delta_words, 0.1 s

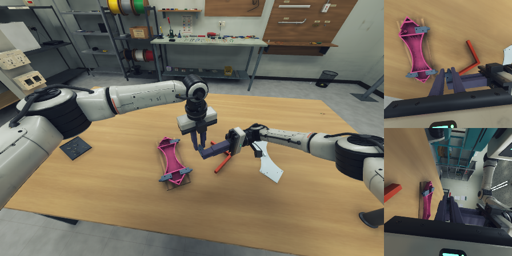R 51 431 295, -92 9 -38, -9 -100 -3, 10. L 30 423 334, 9 100 2, 93 -9 37, 21. Base. Head 0 44. Camera 560, 0 69 72, 100 0 0

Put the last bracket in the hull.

R right 1 away 1 tipaway 0 open 14 L right 0 tipaway 0 close 8 B500500500
